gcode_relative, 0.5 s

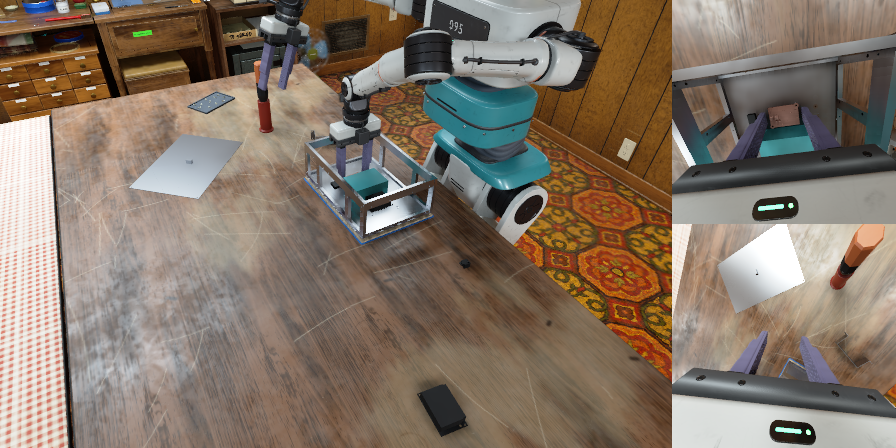R 496 -298 997, 31 -1 -95, -89 -34 -29, 61. L 357 -81 792, 0 -1 -100, -100 -5 0, 65. Base. Camera 871 855 1522, -34 -68 -65, -90 44 0

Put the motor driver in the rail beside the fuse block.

T2 G91 G1 X-0.5 Y1.0 Z54.7 A0.0 B0.0 C0.2 S64.8
